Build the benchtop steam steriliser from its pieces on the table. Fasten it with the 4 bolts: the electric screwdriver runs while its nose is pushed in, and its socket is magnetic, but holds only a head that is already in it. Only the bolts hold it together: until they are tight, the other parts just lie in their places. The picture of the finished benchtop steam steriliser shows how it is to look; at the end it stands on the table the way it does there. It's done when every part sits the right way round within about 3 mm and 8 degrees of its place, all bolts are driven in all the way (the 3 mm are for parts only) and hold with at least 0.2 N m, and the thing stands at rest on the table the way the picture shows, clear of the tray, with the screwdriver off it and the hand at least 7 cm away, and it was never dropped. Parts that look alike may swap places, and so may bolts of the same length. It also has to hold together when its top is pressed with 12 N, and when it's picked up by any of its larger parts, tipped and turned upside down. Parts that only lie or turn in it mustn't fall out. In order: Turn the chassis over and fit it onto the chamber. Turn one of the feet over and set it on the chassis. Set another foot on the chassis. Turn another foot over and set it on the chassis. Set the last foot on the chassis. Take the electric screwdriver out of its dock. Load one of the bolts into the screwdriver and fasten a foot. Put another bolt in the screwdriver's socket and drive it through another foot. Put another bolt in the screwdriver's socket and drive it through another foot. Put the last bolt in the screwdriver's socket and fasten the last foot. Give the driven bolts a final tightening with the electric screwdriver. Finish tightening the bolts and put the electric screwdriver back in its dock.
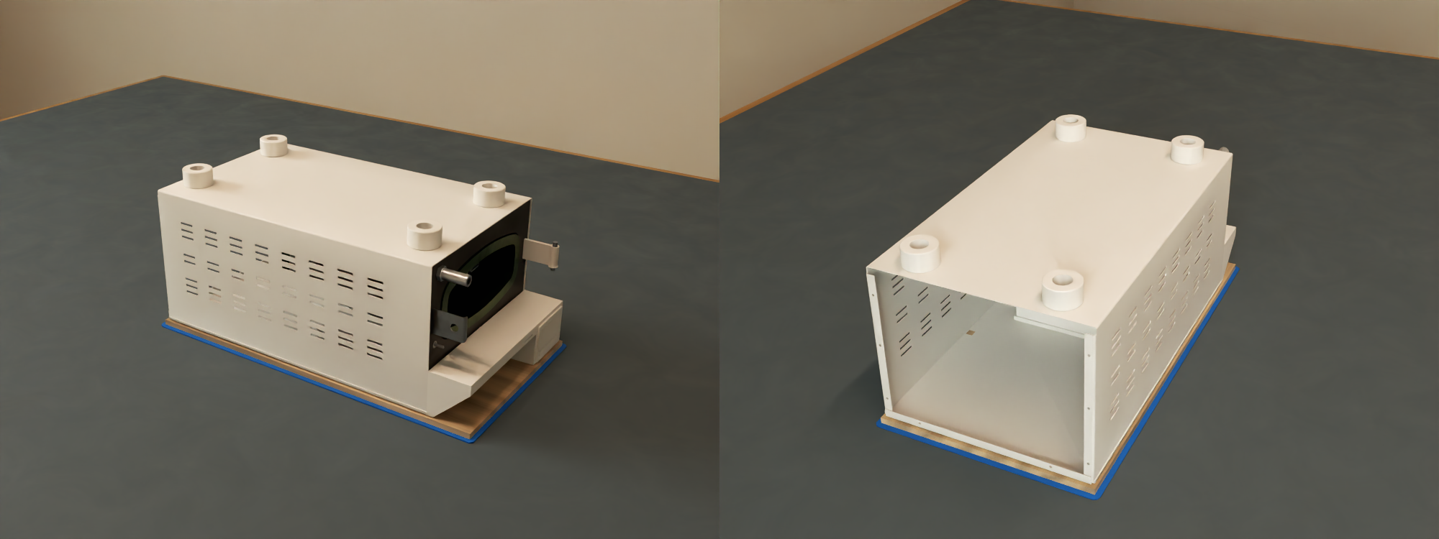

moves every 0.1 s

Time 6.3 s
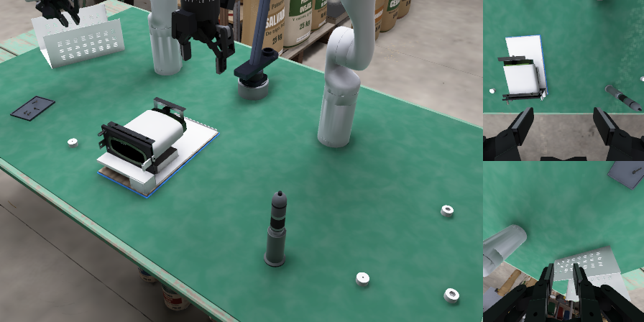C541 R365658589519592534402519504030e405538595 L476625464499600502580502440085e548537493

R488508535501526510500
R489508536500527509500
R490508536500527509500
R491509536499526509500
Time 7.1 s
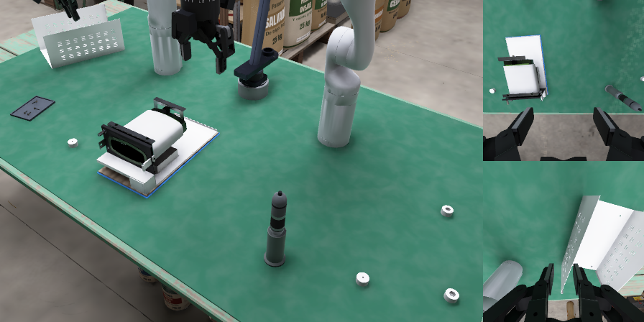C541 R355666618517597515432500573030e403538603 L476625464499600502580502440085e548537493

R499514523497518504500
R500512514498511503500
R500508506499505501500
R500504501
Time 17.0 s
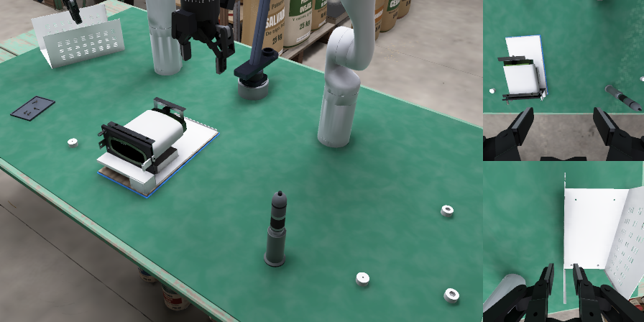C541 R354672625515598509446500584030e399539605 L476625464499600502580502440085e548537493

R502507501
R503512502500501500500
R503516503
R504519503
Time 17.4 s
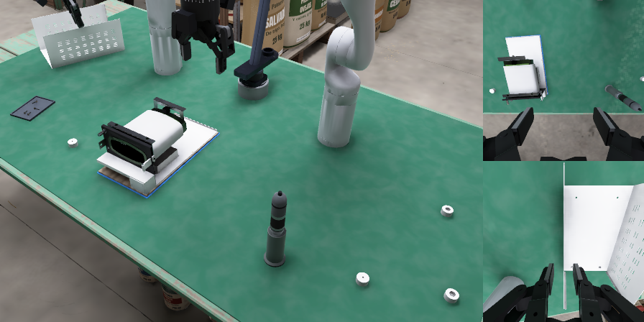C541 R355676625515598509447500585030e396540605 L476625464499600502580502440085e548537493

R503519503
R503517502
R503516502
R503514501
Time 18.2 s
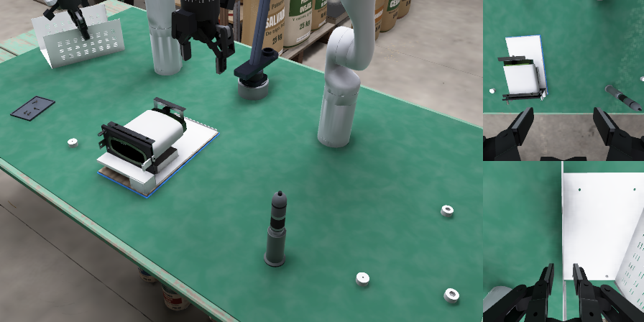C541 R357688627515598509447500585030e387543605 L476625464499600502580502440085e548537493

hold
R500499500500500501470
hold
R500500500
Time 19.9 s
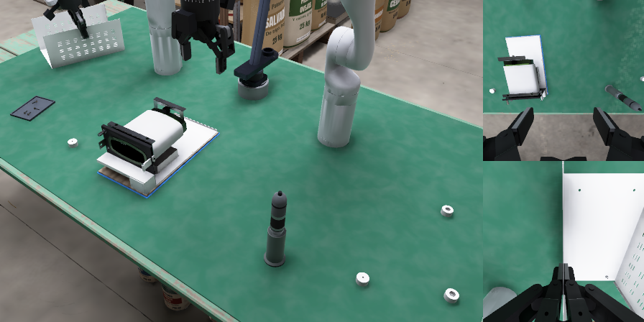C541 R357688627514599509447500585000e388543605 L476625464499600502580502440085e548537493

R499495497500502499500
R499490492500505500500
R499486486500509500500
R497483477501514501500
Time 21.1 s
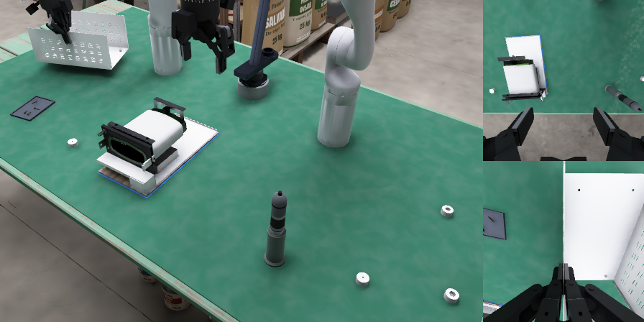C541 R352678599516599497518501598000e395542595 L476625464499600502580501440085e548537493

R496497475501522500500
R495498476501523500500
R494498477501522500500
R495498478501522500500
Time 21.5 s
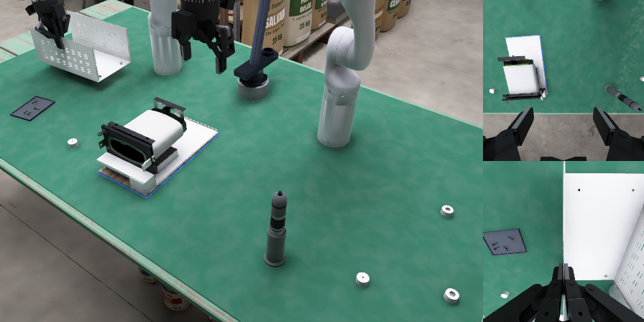C541 R349678589514599492550501587000e396542591 L476625464499600502580501440085e548537493

R496498480501523500500
R496498481501522500500
R497498482501522499500
R497499483501522499500
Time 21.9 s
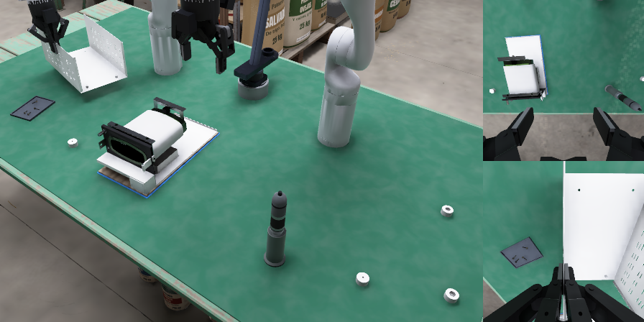C541 R347677581510599487579500561000e398542587 L476625464499600502580501440085e548537493

R499500484501522499500
R501500485501522499500e507501488
R502500486501522499500
R502500486501522499500
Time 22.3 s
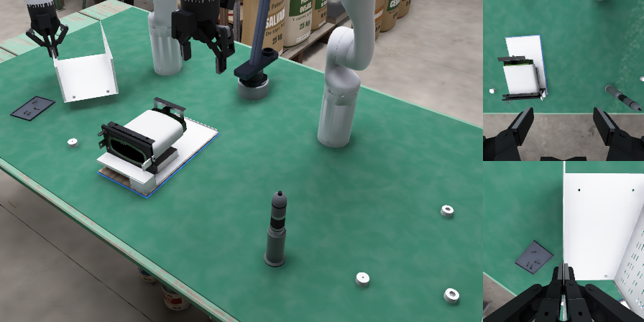C541 R348678575505599485595500531000e401542583 L476625464499600502580501440085e548537493

R503500487500522499500
R504501486500522498500
R505502486500522498500
R507504486500522498500
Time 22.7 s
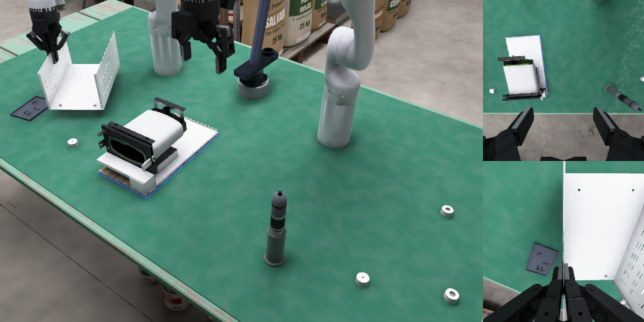C541 R350679570500599484600500497000e405542580 L476625464499600502580501440085e548537493

R509505487500522499500
R509505487500522499500
R510507487500521499500
R510511489500518499500
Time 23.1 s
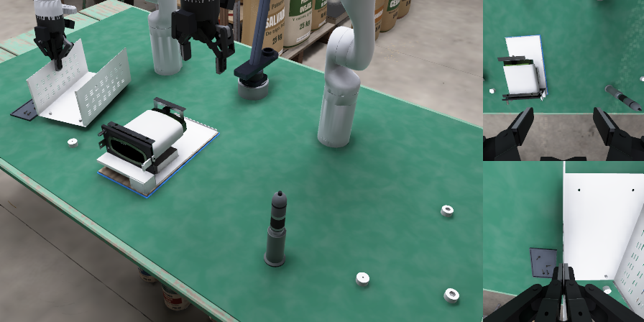C541 R354682565494599484595500468000e410542576 L476625464499600502580501440085e548537493

R509513491499514499500
R505511495499508498500
R502506497499503498500
R500502499
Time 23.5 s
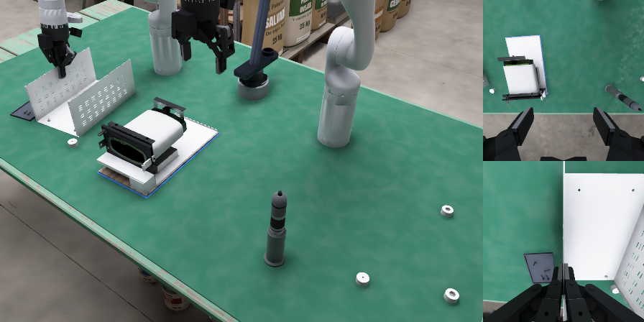C541 R357687563493599485589500455000e410544572 L476625464499600502580502440085e548537493

R501502500499501500524
R501501500
hold
hold
hold
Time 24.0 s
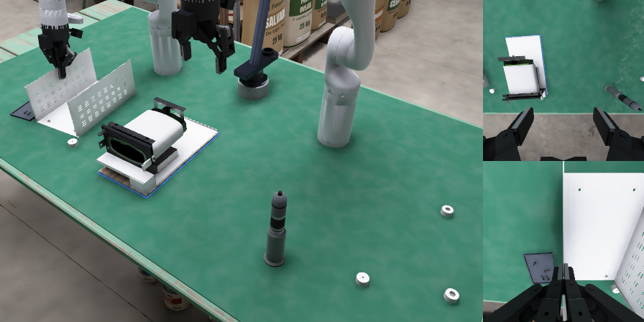C541 R357688563492598484589500454000e409544573 L476625464499600502580502440085e548537493

hold
hold
hold
hold
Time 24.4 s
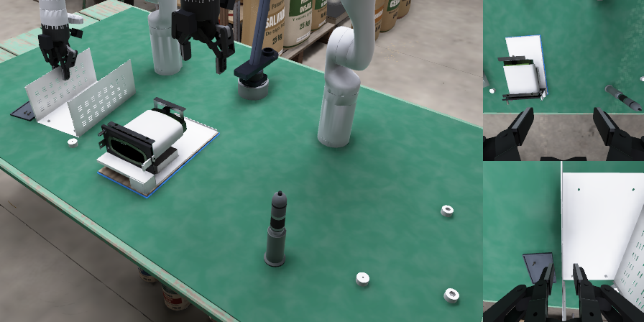C541 R357688563492598484589499454030e409544572 L476625464499600502580502440085e548537493

hold
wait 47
R500497500500500500540
R501492501500500500540
R501484502500500500540
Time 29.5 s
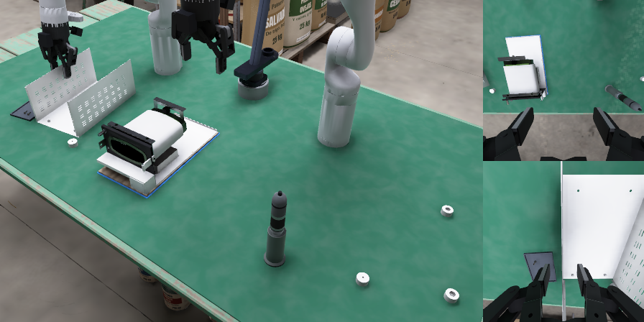C541 R357685563492598484589499454053e411543573 L476625464499600502580502440085e548537493

R502475504500500500540
R502472504500499500522 L496504504500498501500
R501476505500497500500 L489512513501493502500
R499484505500491499500 L481520522503488502500
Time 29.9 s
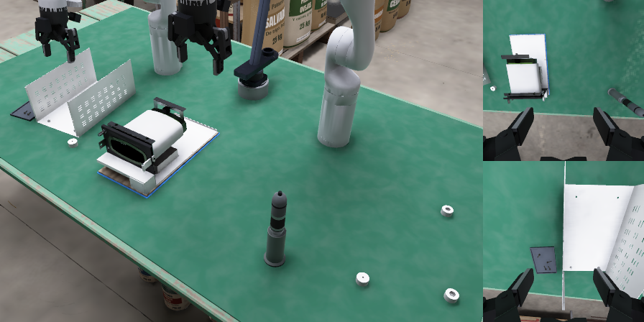C541 R358675565493598483590499457085e418539582 L473629467498600503584504445085e548537493

R496491505500483497500e489499511 L476524528504484502500
R494496505499478497500e478501510 L476525530504483502500
R494499505498476497500e475502509 L478522528503486503500
R494501504497476497500e474503509 L482518524503488502500
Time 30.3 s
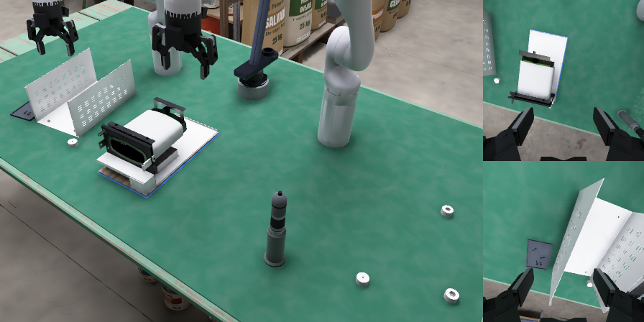C541 R355673566501598481599496484085e412539586 L464638478495600507593507464085e542538491

R494502504497476498500e473504510 L484516521503489502500
R494503504496475498500e473504511 L485516519503490501500
R494503504495475498500e472505512 L485514518503490501500
R494504505494475498500e472506514 L486514518504490501500
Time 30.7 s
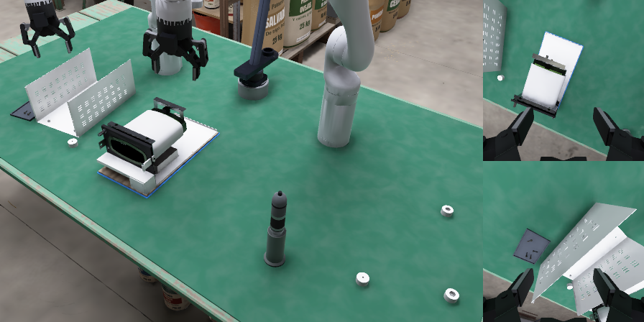C541 R352675568513597478597493525085e400540591 L456645487492599510598510481085e537540491

R495504505493474499500e472506517 L486514517504490502500
R495505505493474499500e471507520 L486514516503491501500
R495505504492474500500e472508522 L485513516503491501500
R496505504491474500500e473509521 L486513516503491501500
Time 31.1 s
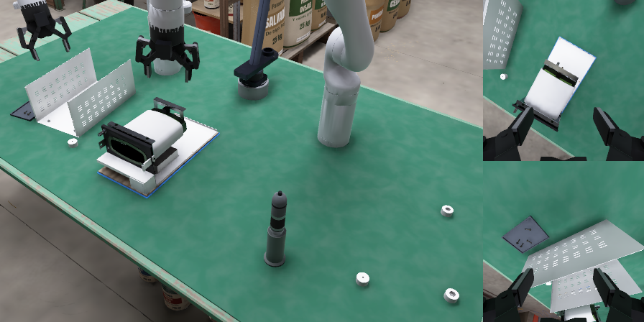C541 R349677568523594474580497561085e389543599 L450651494489598514599511495085e531541490

R496505504491475500500 L487511515503491501500
R496505504491476500500 L488512515503492501500
R496505503490477501500 L488512514503492501500
R496505503490477501500 L488511515502492501500
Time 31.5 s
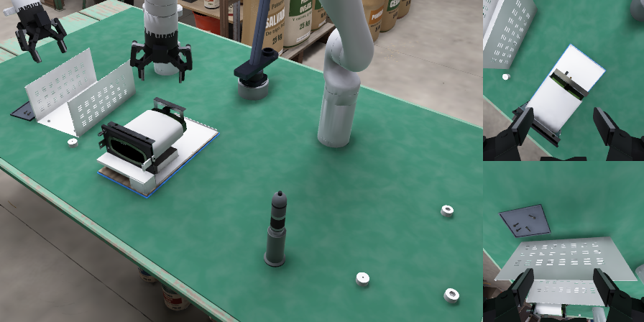C541 R348679569531590471553508584085e379548604 L445656500487598516599512508085e527543490

R496505503489476501500 L488511514502492501500
R496506503488475501500 L488511515503492501500
R496506503487475502500 L488512515503492500500
R497506503487476502500 L488512515503492500500
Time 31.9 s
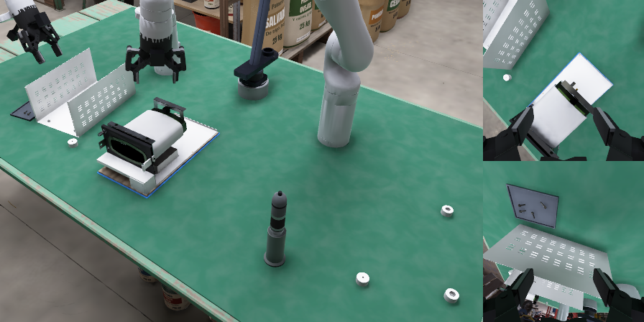C541 R346681569540586469519525595085e370553609 L440661507485597518597511520085e522545491

R497505503486476502500 L488511515503491501500
R498506502485476502500 L488510514502491501500
R498506503485477503500e480517519 L488511516503492501500
R498507503485477503500 L488511514503492501500
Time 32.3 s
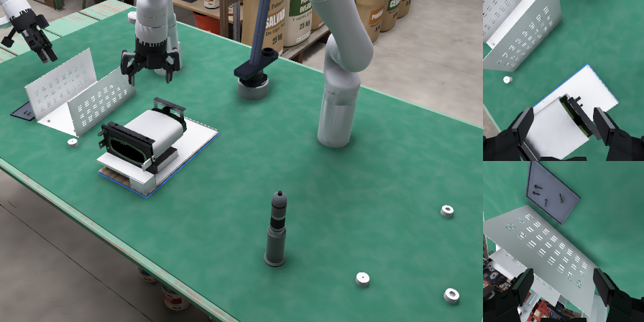C541 R346683570548581467485545588085e361560616 L435666513482596520594511533085e516547492

R498507503484477503500 L489511513503492501500
R499507502484478503500 L489512514502492501500
R499507502483479504500 L490512514502491501500
R499506501482479504500 L489511514503491501500
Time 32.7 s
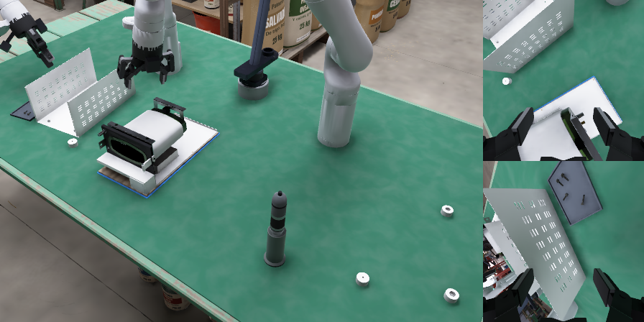C541 R347685570555575465456562565085e354568623 L430671519478595521589510545085e512549494

R499507502483479504500 L489511514503492501500
R499506501482479505500 L488512514502492501500
R500507501482479504500 L488510515502492502500
R500507503481480505500 L489511513503492501500
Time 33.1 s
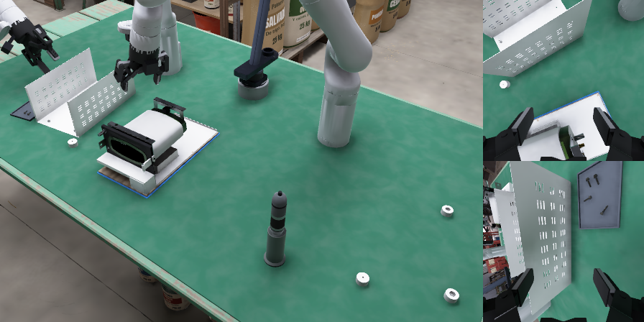C541 R347687571562570463437571530085e348577630 L425675525475594521583510556085e507551497

R501507501481481505500 L490511512503491501500
R501507501481481505500 L489512513503491501500
R502507500480481505500 L489512515503492502500
R503507501480481505500 L488514514503492502500
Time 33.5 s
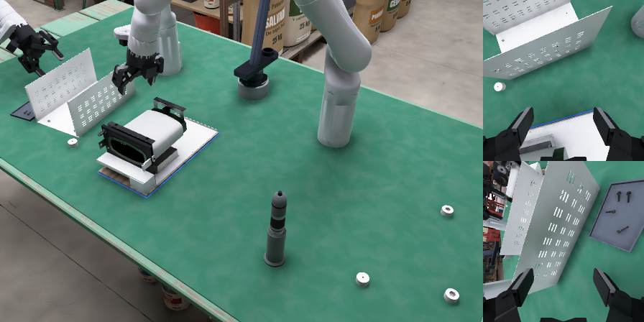C541 R348689572567564462428569489085e343586637 L421681530471593522575508566085e502554500

R503508501480482506500 L488513514503491502500
R503507500479482506500 L489513514503491501500
R503508500479483506500 L489513514503491501500
R503508499479483506500 L488513514503491502500
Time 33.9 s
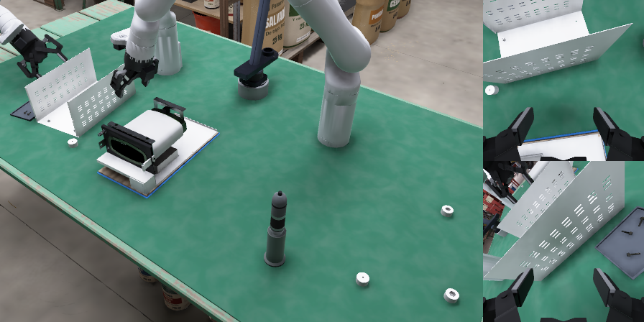C541 R350692573571559461430553451085e340596643 L415686536466591522565506576085e497557504

R505508499479483506500 L488514512502491502500
R505508500478484507500 L488514513503491502500
R506508499478485507500e496528517 L488514513503491502500
R507508498478485507500 L488517512503491502500
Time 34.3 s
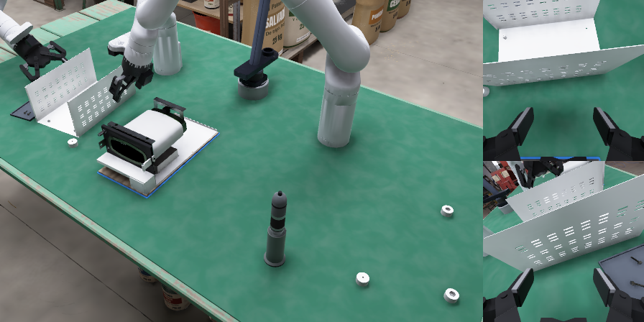C541 R353695574575553460441525423085e338607649 L410692541461590521554504584085e492561509

R508509498480486507500 L488517514503492502500
R509508497483488506500 L488518511503493502500
R508506497487491504500 L489515508502494502500
R505504498492495502500 L493510506
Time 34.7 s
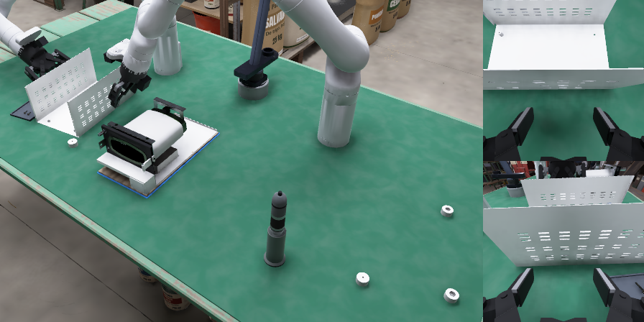C541 R356699573577550460453501412085e337616653 L406699546458588521546501589085e487567513

R502502499497498501500 L497505503501499501500
hold
L501501500
hold
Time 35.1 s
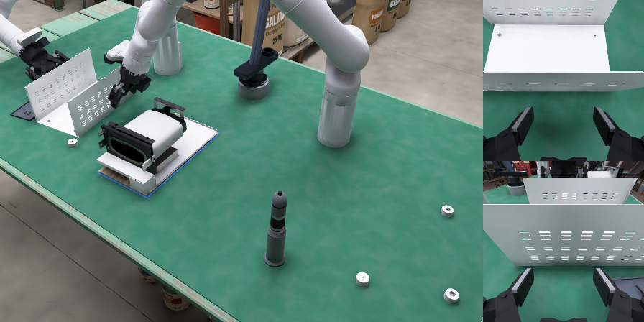C541 R357699573577550460454500411085e337617653 L405700546457588521546501589085e486568513

hold
hold
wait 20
R501500499 L498500501
R504500497 L495500502
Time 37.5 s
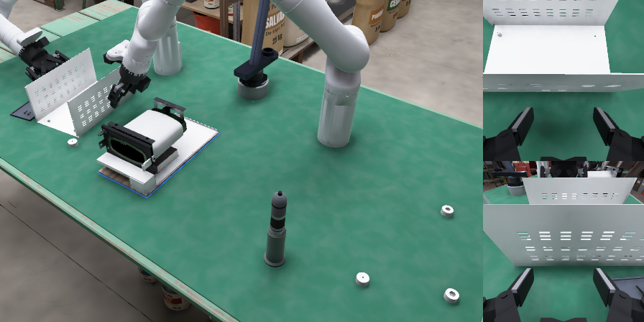C541 R357699573577550460454500411085e337617653 L404700546457588521546501589085e486568513

R508500495 L492500504
R511500494 L491501505
R511500494 L490501506
R511500494 L489500505
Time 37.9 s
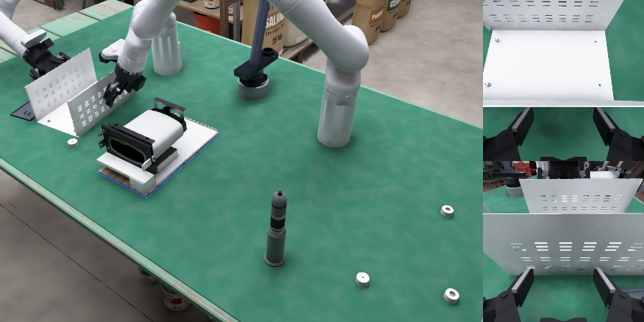C541 R361699571577550460454500411085e337616653 L401700548457588521546501589085e484570516

R509500495 L490499504
R508500496 L493500503
R508500497 L492499504
R509500496 L491499505
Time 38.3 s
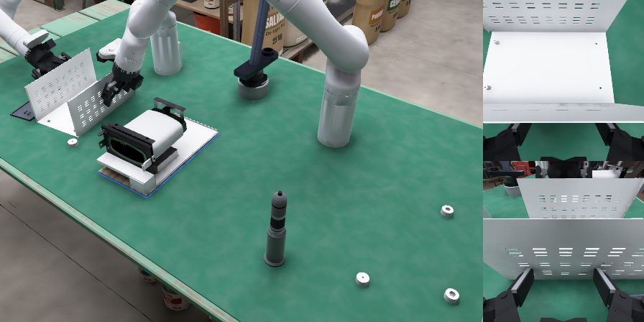C541 R362699570577551460454500411085e337615653 L399700549458588521546501589085e483570517

hold
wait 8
R509498495 L490498506
R510496495 L490496506
R511490495500500498500 L490490505501500502500
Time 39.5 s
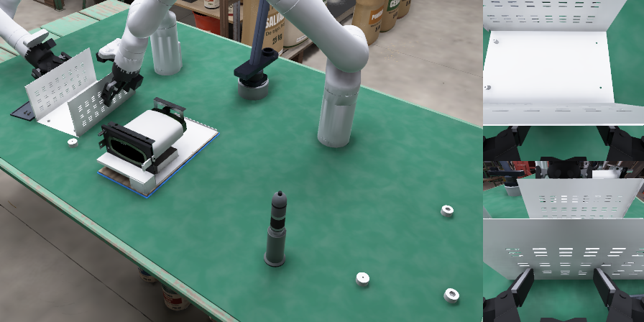C541 R363699570576551461454500411085e337615653 L400700549459589521546501589085e483570517

R513484494501501497500 L490483504503501502500
R514477494502502495500 L492472502506502503500
R516471493503503493500 L493462500508502503500e513486470
R517469492505503492500 L495458499510502503500
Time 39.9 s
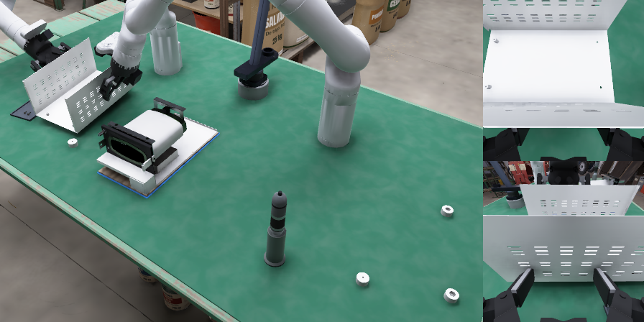C541 R365689569578548460451508413085e339609654 L401692547460587529548493587085e486568508

R518469492506503491500 L496461499511503502500
R519470491506503490500 L497462498512502502500
R519470492506504490500 L497463499513502502500
R519469491506504489500 L498463498513502502500
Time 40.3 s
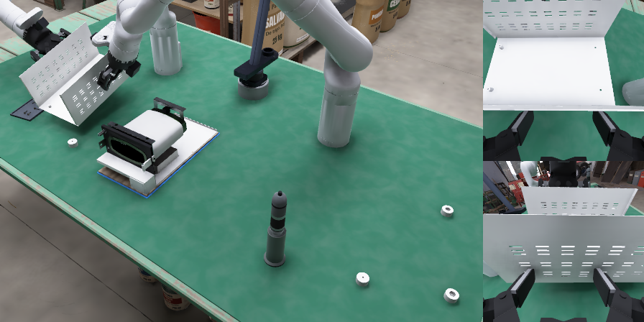C541 R369676567581542459446523419085e341602652 L403679543462581545552479583085e492565490

R519468491506504489500 L498464499514501501500
R520468490507503488500 L499464499515501500500
R521468489508504488500 L501464498516501499500e511505470
R522467487508504487500 L501464497516501499500
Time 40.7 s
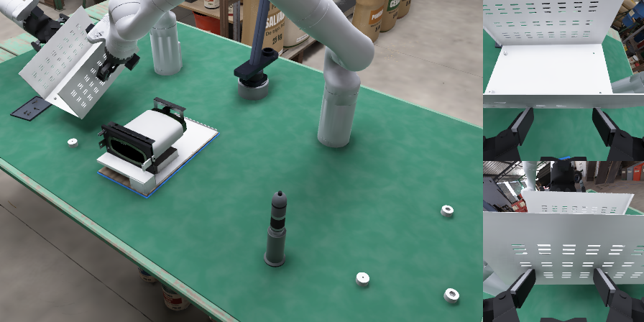C541 R372665565583536457445538425085e344594651 L406668540464572559553463577085e497567474

R521466486508504487500 L501465497516500498500
R521467485508504486500 L500466497517499497500
R521469486508505486500 L501467497517499497500
R521472486509505485500 L501469497518499497500
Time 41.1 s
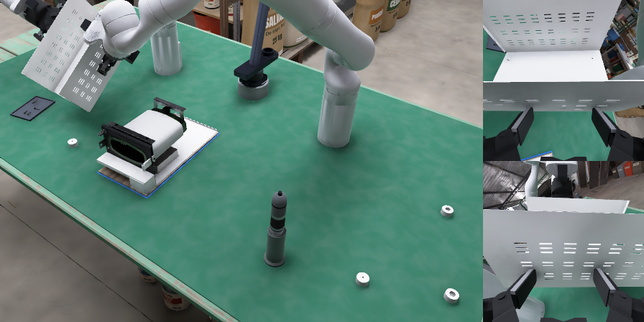C541 R377651560584525453448560439085e347587649 L409654534467557576550442565085e502570462

R521472484509504485500 L501470496518498496500
R521473483509504485500 L503472497518498495500
R521475484509504485500 L503472497517498494500
R521478484509505485500 L503475497517497493500
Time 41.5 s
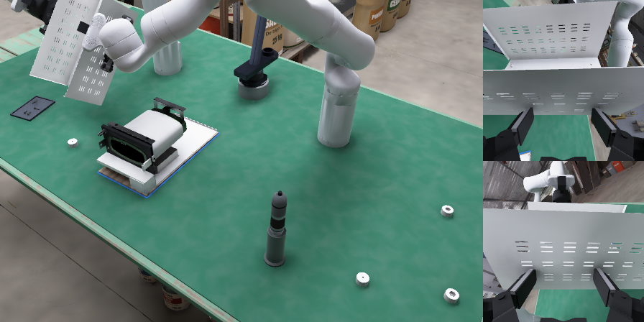C541 R381642556584517448456576452085e350582647 L412646529468542585543426552085e506575452

R521479484509505485500 L502476496518497493500
R520479483509505485500 L502478497518496493500
R519481483509505486500 L503480499517496492500
R519483484509505486500 L503483499517496491500
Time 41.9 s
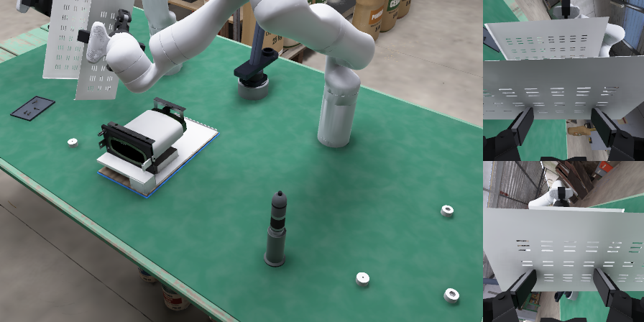C541 R385634550580508441470591472085e353576646 L415637523465523591528410534085e511580443

R519485484509505485500 L503485499517496491500
R519487483509505485500 L503487499516495490500
R519489482510505486500 L504488498516495490500
R519492482510505486500 L503491498516494489500
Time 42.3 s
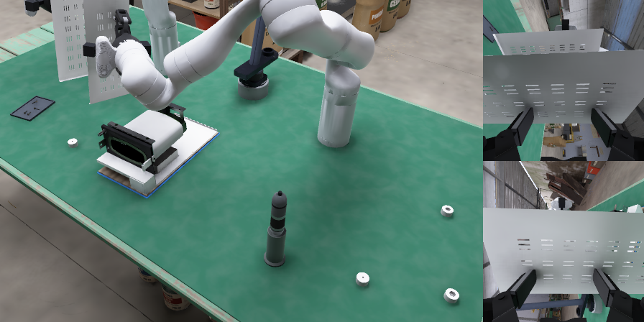C541 R389631545574503433487599490085e357571644 L418633517459509591511402515085e516584437

R519494482510505486500 L503493498515494489500
R517492482510505486500 L503491499514494489500
R517488483510504487500 L502487498514494489500
R516485483510504487500 L503483499514494488500
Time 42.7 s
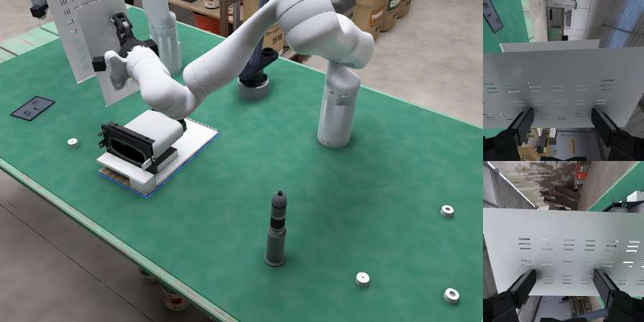C541 R392628539568502427506600508085e361566641 L420631512449501586493400497085e523585432

R515485481511505487500e514483489 L503482499513494488500
R514486481511505487500 L503484499512493487500
R513488481512505488500 L504485500512493487500
R513490481512505489500 L504487500512494487500
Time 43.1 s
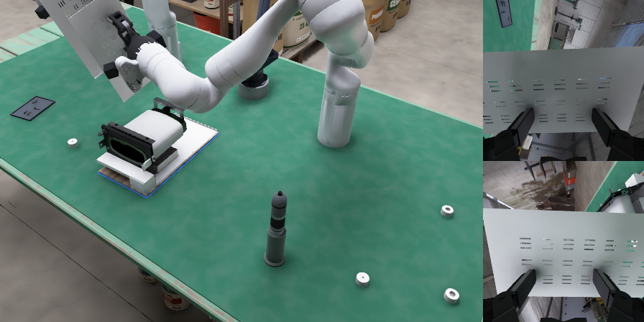C541 R394624534562504422524594524085e368558637 L422626506438499579475406479085e532579433

R513492481512506489500 L504489500511494487500
R513495482513506490500 L505491500510493487500
R514496482513505490500 L505493500510493486500
R515498482513504490500 L504496499510493486500
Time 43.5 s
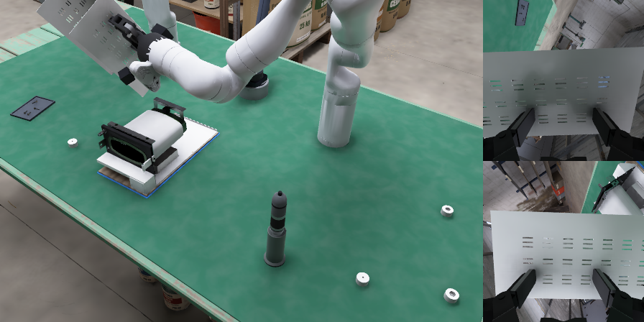C541 R396624528557510418541583539085e377551631 L426624501430503571459417463085e540571436

R515500482513504491500 L504499498509492485500
R516501483514503492500 L505500498508492485500
R516502483514503492500 L505501498507492485500
R517504483514503492500 L505503497507492484500
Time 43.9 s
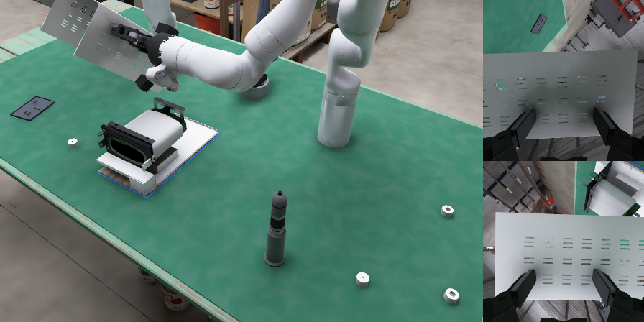C541 R399625524554519418552569550085e386545625 L429626496424511564449430451085e547563442

R517506483514503493500 L505504498506493484500
R517508483515502494500 L506506498506493484500
R517509483515501494500 L506507498505493484500
R517510484514500495500 L507508499505493484500
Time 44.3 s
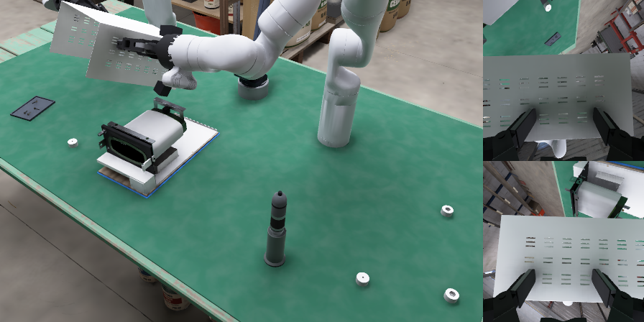C541 R402630519553531421561552560085e392541619 L433630491421524557440447440085e552554452

R517510484514500496500 L507509500504494484500
R518510484515499497500 L508510500504494485500
R518510485514499497500 L508509500503494485500
R519510486514498497500 L509510500503494484500
